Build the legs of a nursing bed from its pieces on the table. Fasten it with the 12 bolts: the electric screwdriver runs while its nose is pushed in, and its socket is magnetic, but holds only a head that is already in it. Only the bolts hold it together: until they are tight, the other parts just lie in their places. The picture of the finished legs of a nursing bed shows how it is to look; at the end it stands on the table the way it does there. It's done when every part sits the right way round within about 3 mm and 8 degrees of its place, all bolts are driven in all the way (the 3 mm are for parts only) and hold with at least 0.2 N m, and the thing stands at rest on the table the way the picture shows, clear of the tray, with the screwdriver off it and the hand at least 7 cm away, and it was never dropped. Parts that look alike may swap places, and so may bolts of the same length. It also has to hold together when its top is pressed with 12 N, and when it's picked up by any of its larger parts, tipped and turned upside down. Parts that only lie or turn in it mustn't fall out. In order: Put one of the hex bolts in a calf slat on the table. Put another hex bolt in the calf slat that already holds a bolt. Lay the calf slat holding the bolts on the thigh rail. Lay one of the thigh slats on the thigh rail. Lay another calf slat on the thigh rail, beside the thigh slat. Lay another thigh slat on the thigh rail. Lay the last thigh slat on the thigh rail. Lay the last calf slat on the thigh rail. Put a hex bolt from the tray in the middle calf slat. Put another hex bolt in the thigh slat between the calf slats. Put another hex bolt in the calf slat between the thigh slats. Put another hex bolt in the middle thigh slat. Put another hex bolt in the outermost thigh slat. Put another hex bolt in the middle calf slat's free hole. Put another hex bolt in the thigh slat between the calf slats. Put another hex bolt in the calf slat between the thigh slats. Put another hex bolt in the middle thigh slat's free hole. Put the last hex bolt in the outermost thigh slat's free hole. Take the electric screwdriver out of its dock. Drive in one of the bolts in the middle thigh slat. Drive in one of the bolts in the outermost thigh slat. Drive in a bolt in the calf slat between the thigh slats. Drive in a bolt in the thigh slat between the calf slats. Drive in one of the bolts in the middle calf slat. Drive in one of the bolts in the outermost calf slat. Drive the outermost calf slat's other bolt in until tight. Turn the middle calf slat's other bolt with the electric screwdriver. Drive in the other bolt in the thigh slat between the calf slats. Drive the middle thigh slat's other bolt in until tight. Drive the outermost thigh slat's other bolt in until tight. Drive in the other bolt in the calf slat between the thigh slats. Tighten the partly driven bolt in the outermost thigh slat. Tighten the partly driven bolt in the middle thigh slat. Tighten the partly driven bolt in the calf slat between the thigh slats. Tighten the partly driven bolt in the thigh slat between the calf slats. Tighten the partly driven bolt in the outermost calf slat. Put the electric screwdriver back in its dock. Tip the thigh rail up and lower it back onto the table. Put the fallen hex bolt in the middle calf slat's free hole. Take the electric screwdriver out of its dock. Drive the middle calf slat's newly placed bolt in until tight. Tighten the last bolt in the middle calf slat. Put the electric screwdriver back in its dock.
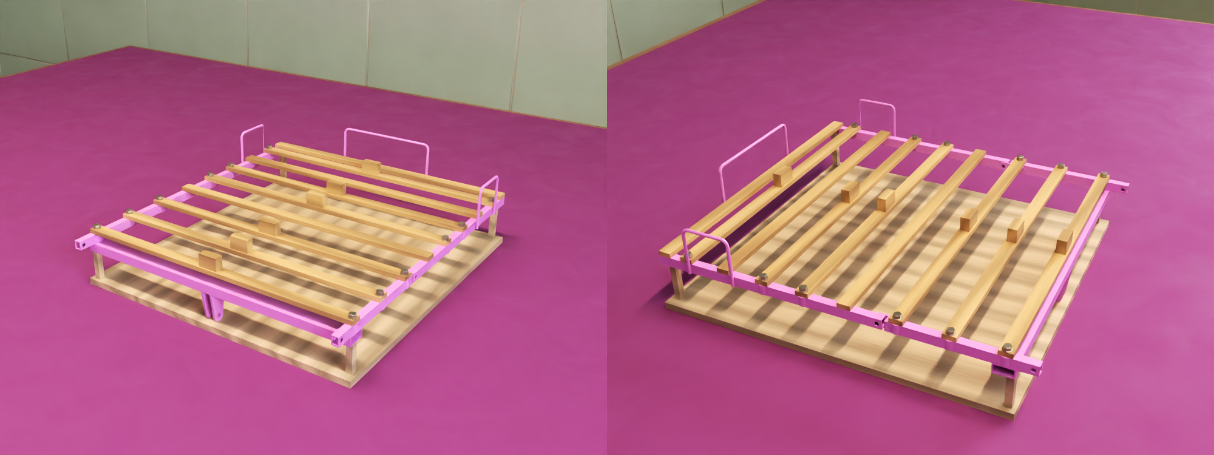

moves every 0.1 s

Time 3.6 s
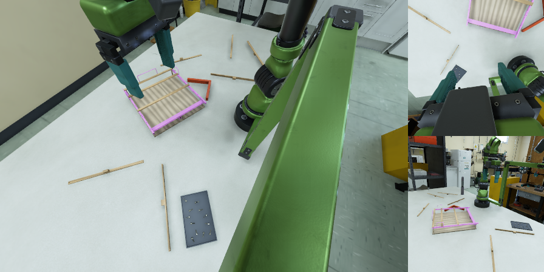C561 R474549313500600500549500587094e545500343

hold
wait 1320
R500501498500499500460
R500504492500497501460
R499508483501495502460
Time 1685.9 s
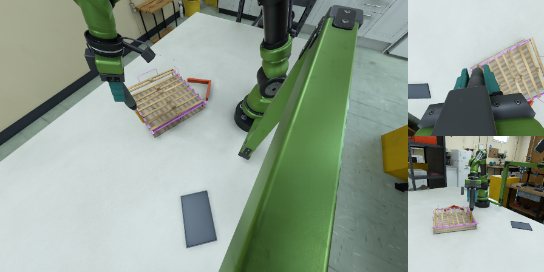C561 R436577329471595490468500595034e527505347

R500499500
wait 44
R501500501
R503501502
R503502503
R502502503
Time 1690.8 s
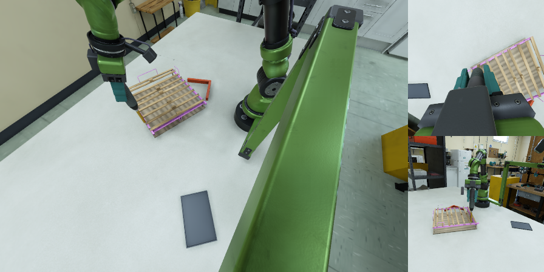C561 R437577329471595490468501595034e528505348

R501502502
R500501501
R500501500
R500501500
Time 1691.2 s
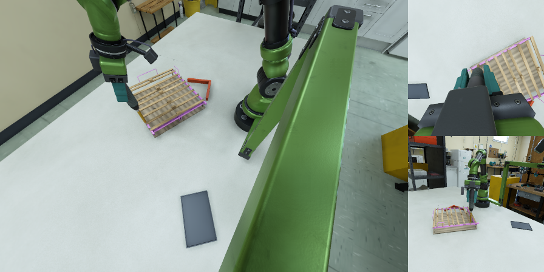C561 R437578330471595490468500595034e528505348

R500501500
hold
R500501500
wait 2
R500502500
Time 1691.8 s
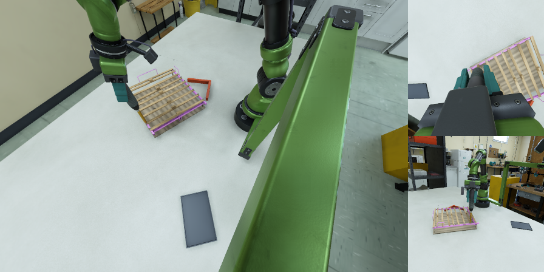C561 R437578330472595490468500595034e528505348

hold
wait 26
R500500500500499500500
R500498500500497500500
R499496499500489501500
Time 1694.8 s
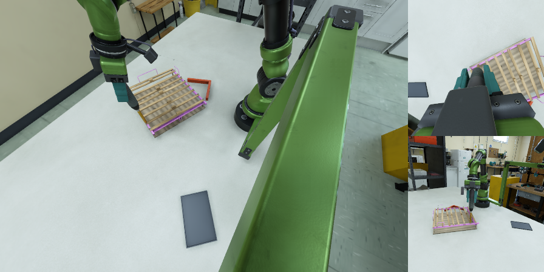C561 R437578330472595489464500593034e528505348

R497494499500481501500
R497495499500479500500
R497496499500481500500
R498498499500487500500
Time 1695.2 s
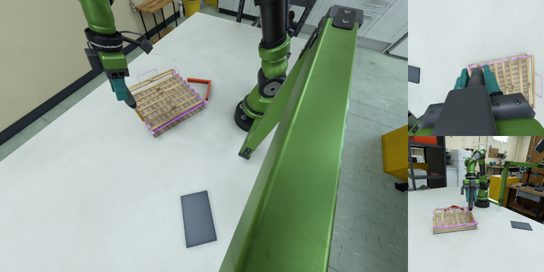C561 R436577329476595481439500579034e526506350

hold
hold
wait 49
R501499500
R503499499
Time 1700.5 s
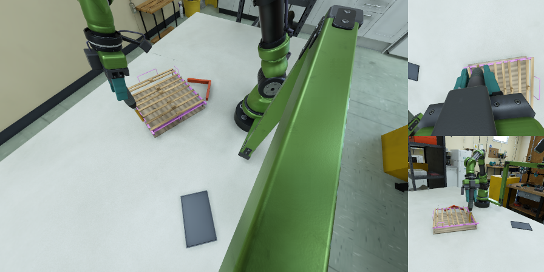C561 R436577329476595481438500578034e525506351

R504500499
R505502499
R504502499
R502501499
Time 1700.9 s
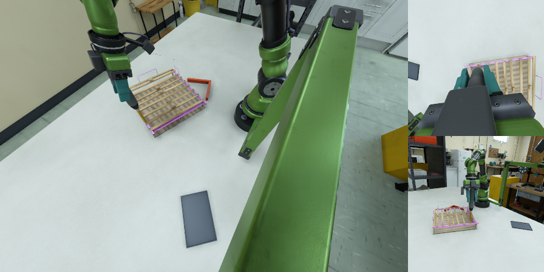C561 R438578329476595481438500578034e526506350

R501501500
R500501500
R500501500
R500502500
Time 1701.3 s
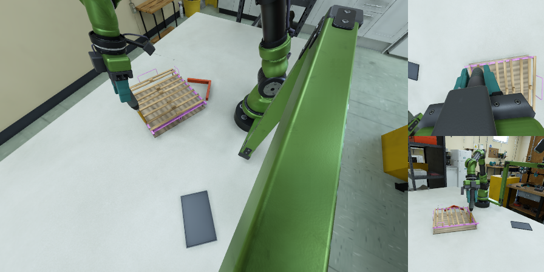C561 R438578329476595481438500578034e526506350

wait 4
R500502500
hold
hold
R500502500
hold
hold
hold
